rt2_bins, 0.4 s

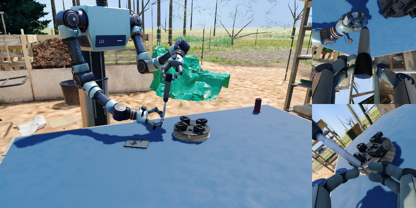R 563 -29 845, 70 69 -19, 51 -67 -54, 15, tips 0 -17 129, 12 15 131, -12 16 131. L 552 31 1059, 19 -75 -64, 96 27 -3, 26, tips 0 22 145, 12 -22 146, -12 -21 146. Base. Camera 1229 -867 1289, -62 72 -32, 76 65 0

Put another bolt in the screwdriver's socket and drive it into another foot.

0 115 116 131 128 128 128 224 128 128 128 128 128 128 128 128 128 128 128 128 128 128 128 232 128 128 128 128 128 128 128 128 128 128 128 128
